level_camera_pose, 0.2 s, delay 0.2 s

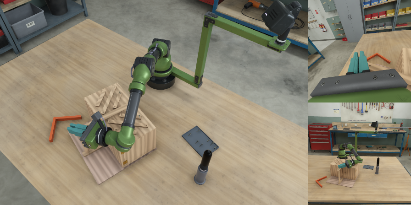R -300 756 526, -91 18 36, 37 0 93, 6. Camera 1745, 0 76 65, 100 0 0
R425689381409518536537500593006

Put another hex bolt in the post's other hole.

R425691381408518536536500593000
